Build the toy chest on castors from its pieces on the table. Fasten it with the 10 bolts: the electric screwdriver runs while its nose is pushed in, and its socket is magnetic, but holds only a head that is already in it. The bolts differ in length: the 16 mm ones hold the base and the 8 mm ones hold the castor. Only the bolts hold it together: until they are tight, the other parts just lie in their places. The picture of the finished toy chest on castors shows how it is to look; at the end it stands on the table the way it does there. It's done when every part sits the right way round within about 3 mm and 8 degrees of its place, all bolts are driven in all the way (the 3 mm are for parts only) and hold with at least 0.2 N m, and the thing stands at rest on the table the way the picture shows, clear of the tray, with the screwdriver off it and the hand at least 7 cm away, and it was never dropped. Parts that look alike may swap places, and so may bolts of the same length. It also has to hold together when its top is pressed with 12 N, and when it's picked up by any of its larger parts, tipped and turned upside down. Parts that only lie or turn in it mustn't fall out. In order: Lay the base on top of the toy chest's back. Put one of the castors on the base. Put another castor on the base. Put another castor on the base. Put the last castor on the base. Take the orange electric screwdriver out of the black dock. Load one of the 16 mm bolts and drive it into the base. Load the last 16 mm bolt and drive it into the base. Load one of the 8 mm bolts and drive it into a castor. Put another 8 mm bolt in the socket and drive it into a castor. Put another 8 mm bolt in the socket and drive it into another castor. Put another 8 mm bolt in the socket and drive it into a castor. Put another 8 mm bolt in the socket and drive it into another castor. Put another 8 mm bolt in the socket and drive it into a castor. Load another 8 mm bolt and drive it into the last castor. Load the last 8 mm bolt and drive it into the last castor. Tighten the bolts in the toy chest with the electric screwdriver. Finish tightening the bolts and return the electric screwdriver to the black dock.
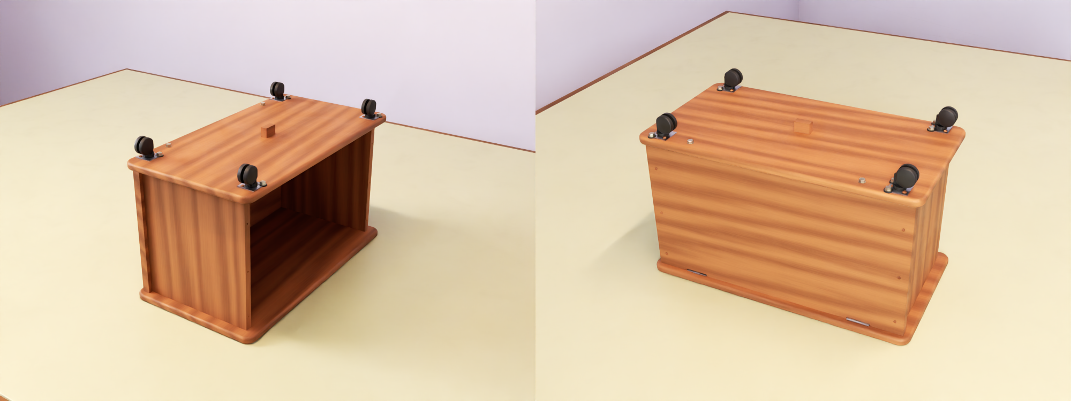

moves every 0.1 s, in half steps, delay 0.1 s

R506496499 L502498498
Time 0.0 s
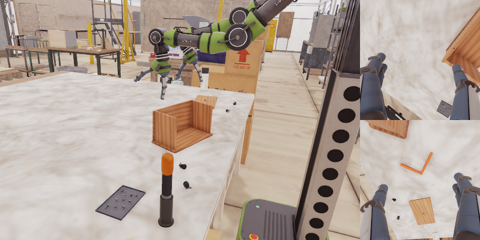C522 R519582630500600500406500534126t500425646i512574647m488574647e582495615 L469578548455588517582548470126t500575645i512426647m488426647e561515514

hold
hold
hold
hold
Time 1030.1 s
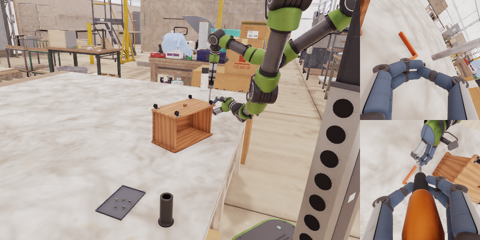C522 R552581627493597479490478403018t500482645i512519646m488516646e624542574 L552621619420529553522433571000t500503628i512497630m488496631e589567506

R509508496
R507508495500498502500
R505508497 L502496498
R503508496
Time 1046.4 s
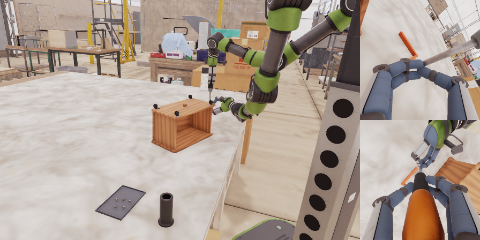C522 R550584624497599484497484401018t500482645i512519646m488516646e623544570 L551621619420529553522433571000t500503628i512497631m488496630e589567506

hold
hold
hold
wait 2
Lt500498499
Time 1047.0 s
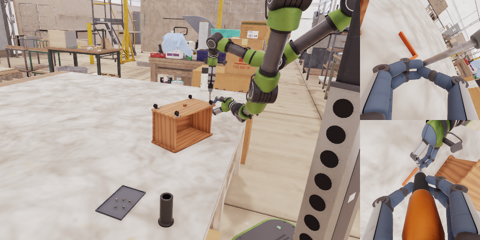C522 R550584624497599484494484401018t500482645i512519646m488516646e623543571 L551621619420529553522433571000t500503628i512497631m488496630e589567506

Li500502498m500502499
L500498498t500499500i500502499
L502500498
L503504496
L501508496m500502499
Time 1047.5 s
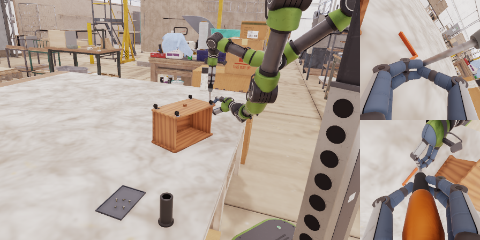C522 R550585624497599484494484401018t500482645i512519646m488516646e623543571 L551621619420529553522433571000t500503629i512496631m488496631e589567507

L501512496
L501516494t500502501i500499500m500499500
L501516494
L503512496m500500499
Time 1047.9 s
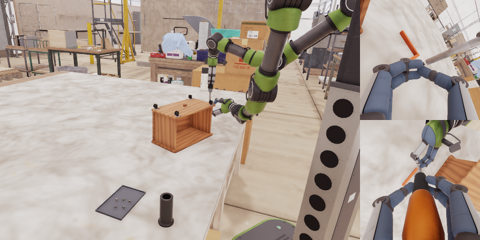C522 R550585624497599484494484401018t500482645i512519646m488516646e623543571 L551623619420529553522433571000t500504629i512496631m488495631e589566508

L502506498i500500499
Li500501499
Lm500501500
hold
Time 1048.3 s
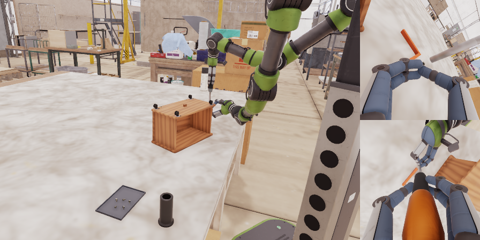C522 R550585624497599484494484401018t500482645i512519646m488516646e623543571 L551625619420529553522433571000t500505629i512496631m488495631e589566510

Lt500498499i500502499m500503499
Lt500499500i500501500m500501500
Lt500498499i500502499m500502499
hold
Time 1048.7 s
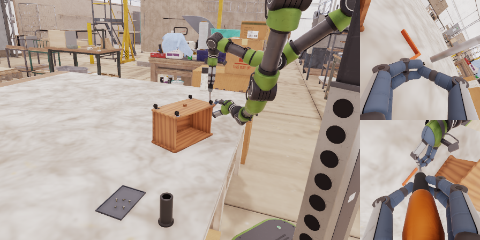C522 R550585624497599484494484401018t500482645i512519646m488516646e623543571 L551625619420529553522433571000t500504629i512496631m488496631e589566510

hold
hold
hold
hold
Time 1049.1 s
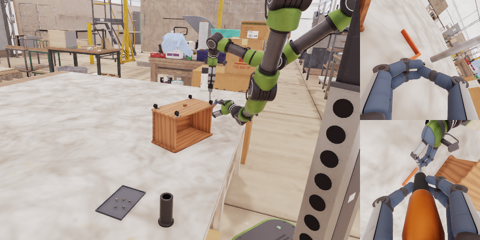C522 R550585624497599484494484401018t500482645i512519646m488516646e623543571 L551625619420529553522433571000t500504629i512497631m488496631e589566510

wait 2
R500488498
R496478497
R494470499
R492468500
R494474501
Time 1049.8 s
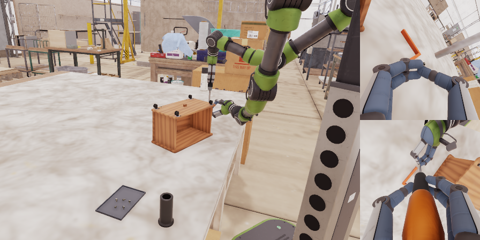C522 R550582624497599484494484401018t500482645i512519646m488516646e622542571 L551625619420529553522433571000t500504629i512497631m488496631e589566510

hold
R500490498
hold
hold
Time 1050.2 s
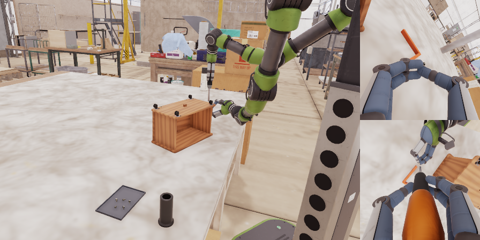C522 R549579625497599484494484401018t500482645i512519646m488516646e621541571 L551625619420529553522433571000t500504629i512497631m488496631e589566510

hold
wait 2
L500492498t500497498i500503498m500503498
L500484498
L502478498
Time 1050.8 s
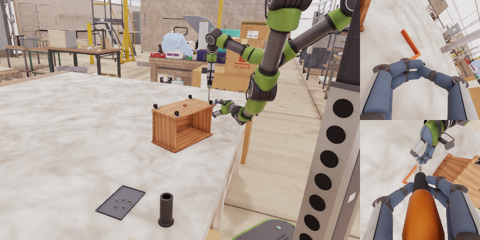C522 R549579625497599484494484401018t500482645i512519646m488516646e621541571 L551624619420529553522433571000t500503628i512497631m488496631e589566510

L502474500t500501501i500499500m500501500
L502478498
Lt500497499i500502499m500503499
Li500503498m500504498
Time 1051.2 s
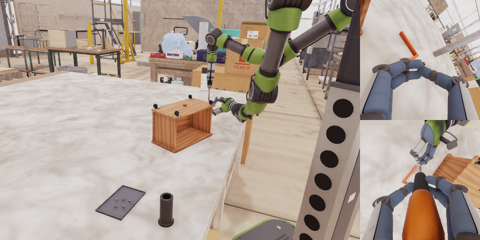C522 R549579625497599484494484401018t500482645i512519646m488516646e621541571 L551621619420529553522433571000t500504629i512496631m488496631e589567506

hold
Lt500502501i500499500m500500499
hold
Lt500497498i500503498m500503498
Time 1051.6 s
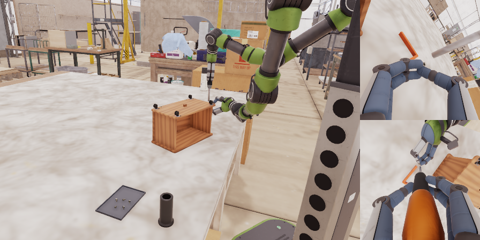C522 R549579625497599484494484401018t500482645i512519646m488516646e621541571 L551621619420529553522433571000t500504629i512496631m488496631e589567506

Lt500500499i500501499m500501499
Lt500497498i500504498m500504498
Lt500501500i500500499m500501499
Lt500497499i500503499m500504499
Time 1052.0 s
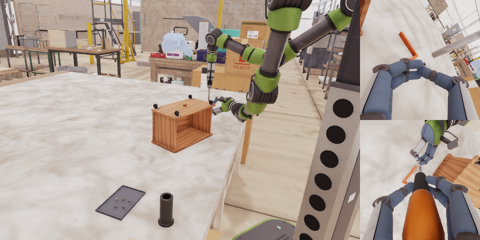C522 R549579625497599484494484401018t500482645i512519646m488516646e621541571 L551621619420529553522433571000t500504628i512497631m488496630e589567506

hold
hold
Lt500502501i500499500m500499500
hold
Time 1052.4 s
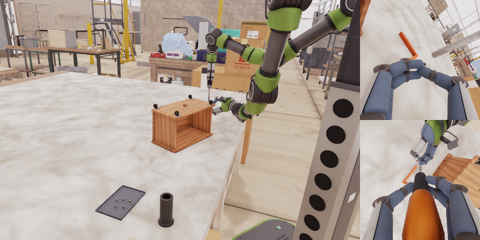C522 R549579625497599484494484401018t500482645i512519646m488516646e621541571 L551621619420529553522433571000t500503629i512497631m488497631e589567506

hold
Lt500499500i500500499m500501499
Li500501499
hold
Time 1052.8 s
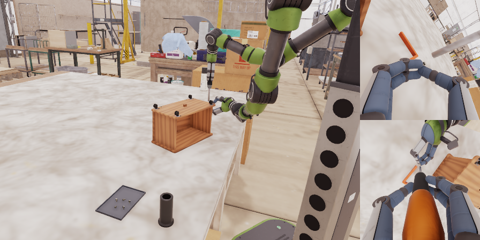C522 R549579625497599484494484401018t500482645i512519646m488516646e621541571 L551621619420529553522433571000t500504629i512496631m488496631e589567506

Lt500496498i500504498m500504498
hold
hold
Lt500502501i500499500m500499500
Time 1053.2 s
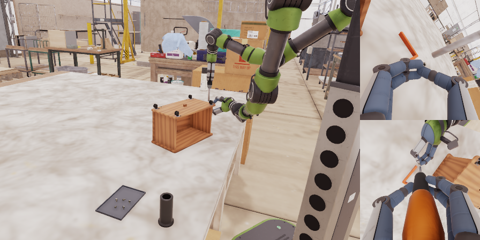C522 R549579625497599484494484401018t500482645i512519646m488516646e621541571 L551621619420529553522433571000t500503629i512497631m488496631e589567506

hold
hold
Li500501499m500501499
Lt500499500m500502499
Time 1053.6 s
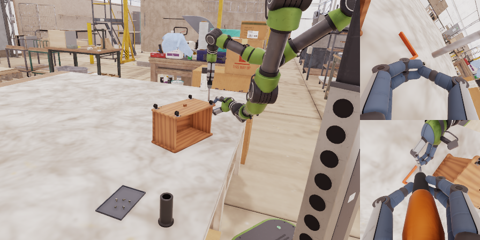C522 R549579625497599484494484401018t500482645i512519646m488516646e621541571 L551621619420529553522433571000t500504629i512496631m488495631e589567506

Lt500499499
hold
Lt500496498i500504498m500504498
hold
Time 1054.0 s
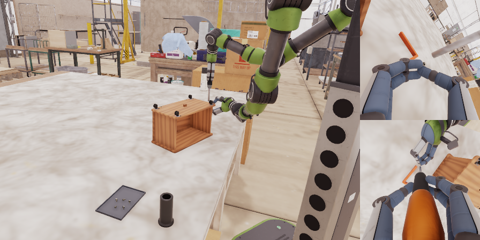C522 R549579625497599484494484401018t500482645i512519646m488516646e621541571 L551621619420529553522433571000t500504629i512496631m488496631e589567506

hold
Lt500502501i500499500m500499500
hold
R502490498
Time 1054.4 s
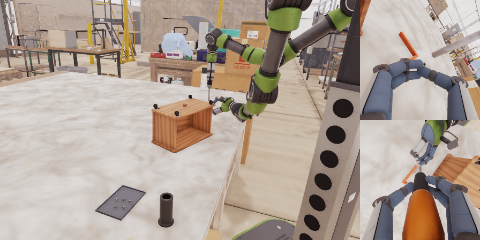C522 R549579625497599484494484401018t500482645i512519646m488516646e621541571 L551621619420529553522433571000t500504629i512496631m488496631e589567506

R502482500 Lt500499500i500501499m500502499
R503462505 Lt500499499
R502444509
R504428513 Lt500496498i500504498m500504498
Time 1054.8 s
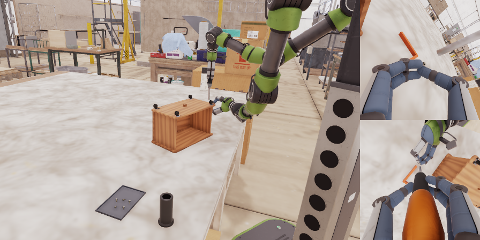C522 R549576625497599484494484401018t500482645i512519646m488516646e621540572 L551621619420529553522433571000t500504629i512496631m488496631e589567506

R504422513
R502430511
R503448507t500521490 Lt500501501i500499500m500500499
R504468503 Lt500502501m500499500
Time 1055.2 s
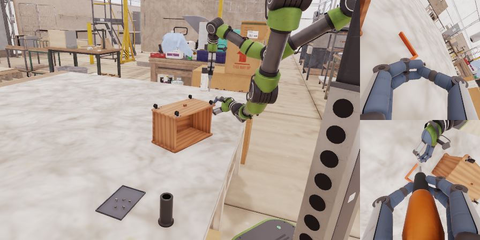C522 R549564628497599484494484401018t500482645i512519646m488516646e618536574 L551621619420529553522433571000t500503629i512497631m488496630e589567506

hold
R502492498 Lt500500499i500501499m500501499
Ri500483494 Lm500502499
Lt500499499i500502499
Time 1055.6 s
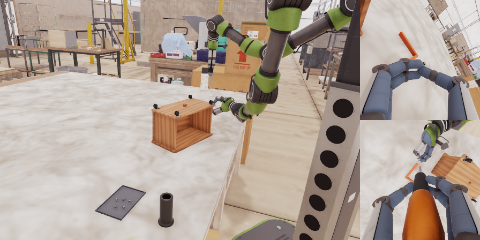C522 R549562628497599484494484401018t500482644i512519646m488516646e618535575 L551621619420529553522433571000t500504629i512496631m488495631e589567506

Rt500521491 Lt500499500m500502499
hold
Lt500496499i500503499m500504499
hold
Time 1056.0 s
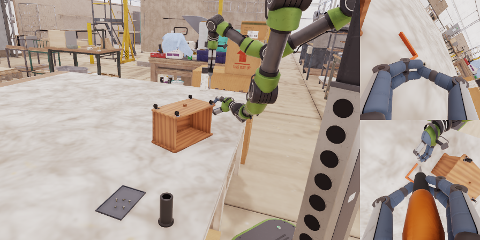C522 R549562628497599484494484401018t500482644i512519646m488516646e618535575 L551621619420529553522433571000t500504628i512497631m488496630e589567506

hold
Lt500502501i500499500m500499500
hold
hold
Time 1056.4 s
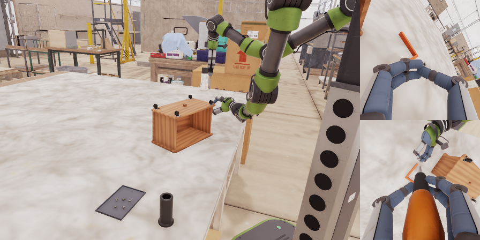C522 R549562628497599484494484401018t500482644i512519646m488516646e618535575 L551621619420529553522433571000t500504629i512496631m488496631e589567506

Li500500499m500501499
Lt500499499i500501499
hold
hold
